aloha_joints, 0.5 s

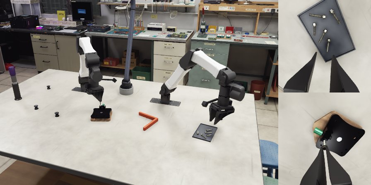R joints 41 22 85 69 96 73, 326 -35 90, 12 -3 -99, 54 84 4, 7. L joints -59 35 72 72 84 73, 323 623 65, 9 -4 -100, -75 -66 -4, 34. Camera 1578 656 777, -86 -30 -41, -33 94 -1
[-1.027, 0.613, 1.264, 1.255, 1.474, 1.269, 0.45, 0.714, 0.378, 1.483, 1.208, 1.667, 1.279, 0.09]

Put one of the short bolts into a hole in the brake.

[-1.030, 0.624, 1.287, 1.244, 1.479, 1.291, 0.45, 0.714, 0.378, 1.484, 1.208, 1.667, 1.279, 0.00]
